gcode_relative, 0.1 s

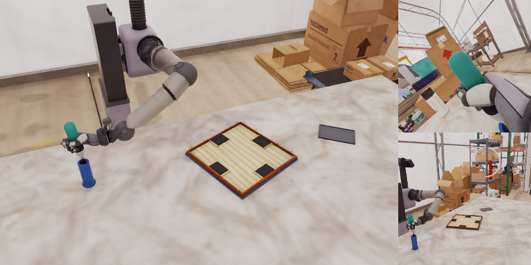R -342 -559 197, -80 -59 -10, -60 80 0, 0, tips 29 50 86, 17 30 67, 5 31 68, -8 27 65. Base. Camera -232 -1495 914, 28 74 -61, 94 -35 0

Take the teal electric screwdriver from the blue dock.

G91 G1 X-0.5 Y-0.3 Z16.3
M100 (thumb) -0.1 1.1 -0.5
M100 (index) -0.1 -1.1 -0.1
M100 (ring) 0.4 0.1 -0.9
